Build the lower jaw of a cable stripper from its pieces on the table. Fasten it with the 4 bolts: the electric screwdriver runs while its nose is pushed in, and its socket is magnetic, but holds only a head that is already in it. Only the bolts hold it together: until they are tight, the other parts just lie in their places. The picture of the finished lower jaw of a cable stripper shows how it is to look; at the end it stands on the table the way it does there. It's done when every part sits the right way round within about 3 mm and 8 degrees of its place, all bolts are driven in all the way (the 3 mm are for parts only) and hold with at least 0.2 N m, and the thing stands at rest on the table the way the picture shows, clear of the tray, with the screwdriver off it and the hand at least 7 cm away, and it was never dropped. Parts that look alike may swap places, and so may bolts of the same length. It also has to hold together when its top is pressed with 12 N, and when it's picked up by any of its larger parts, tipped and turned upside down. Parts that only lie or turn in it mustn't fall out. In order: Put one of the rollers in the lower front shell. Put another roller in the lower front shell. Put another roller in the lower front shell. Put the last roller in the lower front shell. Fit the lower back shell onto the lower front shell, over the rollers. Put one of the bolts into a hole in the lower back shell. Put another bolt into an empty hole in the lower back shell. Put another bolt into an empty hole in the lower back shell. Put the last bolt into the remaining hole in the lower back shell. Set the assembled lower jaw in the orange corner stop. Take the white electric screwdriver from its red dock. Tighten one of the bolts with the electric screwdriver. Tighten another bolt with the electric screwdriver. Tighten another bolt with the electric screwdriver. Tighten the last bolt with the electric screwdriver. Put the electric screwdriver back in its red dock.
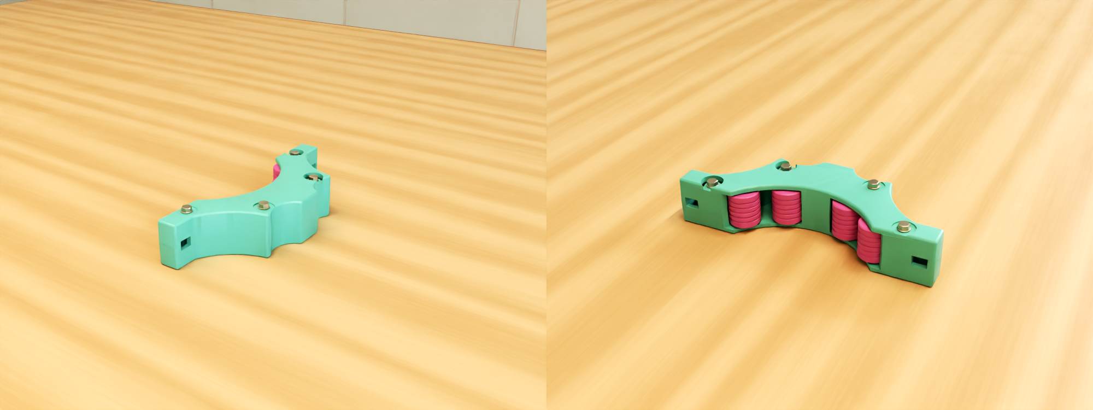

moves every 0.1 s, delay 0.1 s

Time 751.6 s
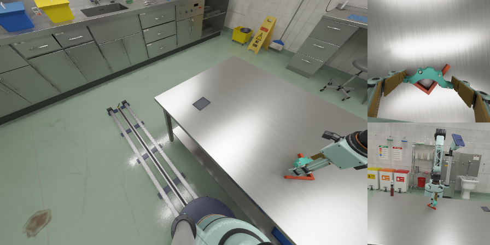C555 R648655293499600499591501542149e615459267 E538556

B502510490
B502510490
B502511490
B502511490
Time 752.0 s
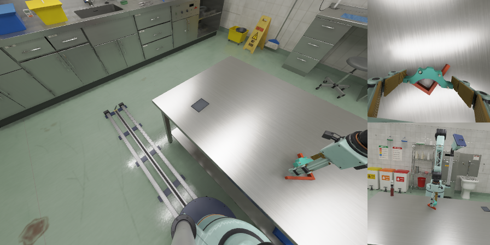C555 R648654293499600499591501542149e615459267 E538556

B502511490
B502511489
B502511489
B502511490
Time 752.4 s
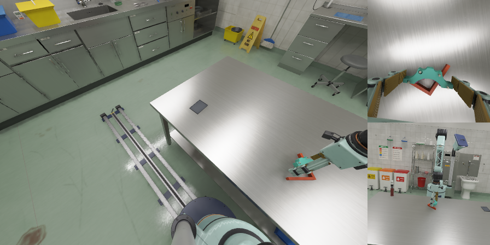C555 R648654294499600499591501542149e615459267 E538556

B502511490
B501510490
B501510491
B501510491
